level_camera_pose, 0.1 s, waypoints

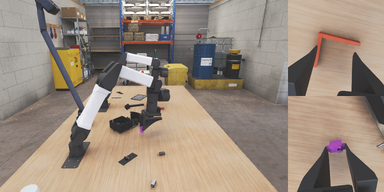R -13 448 875, -9 99 -5, -35 2 94, 36. L 24 393 1306, -8 100 0, -3 -1 100, 75. Camera 498, 0 30 96, 100 1 0
R497612469491599495465502594036 L506598576492600500497499600075

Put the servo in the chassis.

R494603478497600495453503588032
